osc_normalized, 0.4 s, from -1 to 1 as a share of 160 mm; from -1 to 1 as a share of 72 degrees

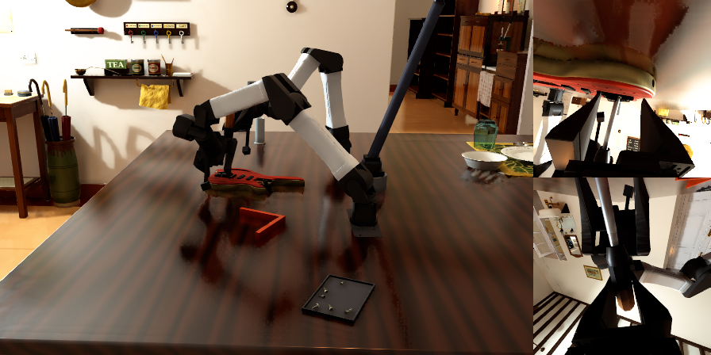R 443 -32 933, 38 92 4, -91 38 -13, 28. L 472 11 797, -19 -74 -64, 97 -25 1, 66. Camera 263 1599 1262, 4 -96 -28, -100 -4 1

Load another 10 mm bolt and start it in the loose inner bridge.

[0.013, -0.006, 0.001, 0.011, 0.026, 0.024, 0.56, -0.018, 0.005, -0.002, 0.003, 0.006, -0.001, -0.76]
